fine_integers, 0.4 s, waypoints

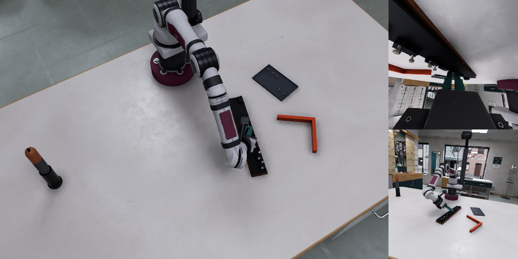R 387 81 35, -51 61 -61, -76 -65 0, 6. Camera 888 -409 1184, -44 25 -86, 50 86 -1
38740,8109,3514,-22914,10626,11299,621

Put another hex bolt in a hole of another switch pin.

38716,8140,3493,-22938,10628,11268,1221
